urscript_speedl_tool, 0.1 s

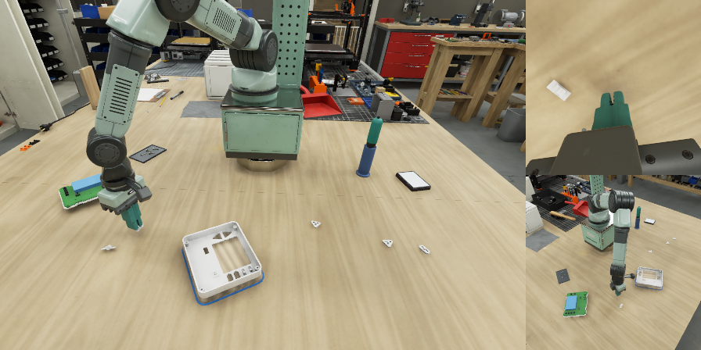R -318 500 501, 1 100 0, 39 0 92, 4. Camera 534, 1 57 82, 100 -2 0

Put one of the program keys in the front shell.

speedl(in_tool([0.007, 0.000, -0.016, 0.00, 0.00, 0.00]), a=5)
rq_move(246)
